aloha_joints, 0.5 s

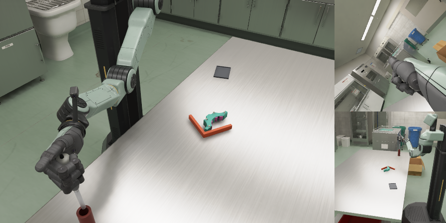R joints 80 57 55 55 -35 41, 384 -863 1075, 96 -27 1, -27 -96 0, 0, tips 67 119 93, 29 49 85, 7 46 84, -15 49 88. Torso joints 427. Base. Camera 694 -1130 1542, -33 71 -63, 91 41 -1
[1.404, 1.002, 0.966, 0.963, -0.608, 0.715, 0.00, 0.067, 0.119, 0.093, 0.029, 0.049, 0.085, 0.007, 0.046, 0.084, -0.015, 0.049, 0.088, 0.427, 0.000, 0.000, 0.000]

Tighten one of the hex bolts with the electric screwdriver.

[1.405, 1.010, 0.982, 0.931, -0.626, 0.748, 0.00, 0.067, 0.119, 0.093, 0.029, 0.051, 0.083, 0.007, 0.047, 0.080, -0.015, 0.049, 0.085, 0.428, 0.000, 0.000, 0.000]
